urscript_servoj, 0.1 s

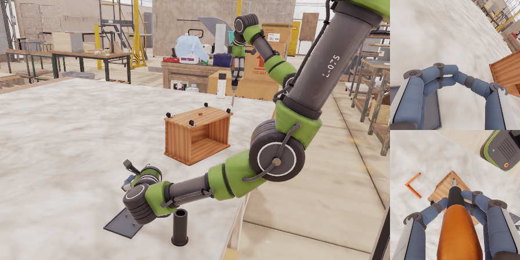R joints 17 25 107 -17 -96 -157, 583 -405 350, 1 3 -100, -68 73 2, 18, tips 0 -18 144, 12 19 146, -12 16 146. L joints 18 12 51 95 -78 13, 638 201 91, 82 -39 -43, -16 -86 49, 0, tips 0 5 129, 12 -3 130, -12 -4 131. Torso joints 716. Base. Camera 69 776 565, 48 -80 -35, -85 -53 4
servoj([0.2983, 0.4336, 1.8747, -0.3040, -1.6836, -2.7382]) # right
rq_move(218) # right
set_thumb([0.000, -0.018, 0.144]) # right
set_index([0.012, 0.019, 0.146]) # right
set_middle([-0.012, 0.016, 0.146]) # right
servoj([0.3227, 0.2125, 0.8935, 1.6622, -1.3622, 0.2301]) # left
rq_move(255) # left
set_thumb([0.000, 0.005, 0.129]) # left
set_index([0.012, -0.003, 0.130]) # left
set_middle([-0.012, -0.004, 0.131]) # left
set_torso([0.716])
set_base([0.000, 0.000, 0.0000])

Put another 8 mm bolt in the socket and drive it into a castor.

servoj([0.2998, 0.4224, 1.8652, -0.3029, -1.6627, -2.7321]) # right
rq_move(248) # right
set_thumb([0.000, 0.002, 0.135]) # right
set_index([0.012, 0.000, 0.138]) # right
set_middle([-0.012, 0.001, 0.140]) # right
set_thumb([0.000, 0.004, 0.129]) # left
set_middle([-0.012, -0.003, 0.131]) # left
set_base([0.000, 0.000, 0.0005])
